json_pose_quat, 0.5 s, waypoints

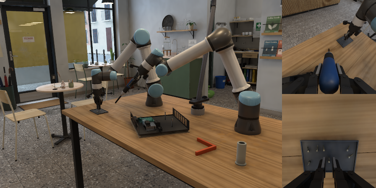R 508 -586 44, 0 0 -100, -5 -100 0, 14. L 413 -253 259, 44 -51 -74, -64 -75 14, 32. Camera 1423 1109 567, -61 -76 -22, -78 63 -3
{"right": {"position": [0.508, -0.586, 0.044], "rotation": [0.001, 1.000, -0.026, 0.001], "gripper": 0.014}, "left": {"position": [0.413, -0.253, 0.259], "rotation": [0.186, 0.883, -0.297, 0.312], "gripper": 0.032}}

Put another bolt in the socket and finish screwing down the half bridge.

{"right": {"position": [0.510, -0.585, 0.041], "gripper": 0.013}, "left": {"position": [0.413, -0.253, 0.260], "rotation": [0.186, 0.882, -0.297, 0.314], "gripper": 0.000}}
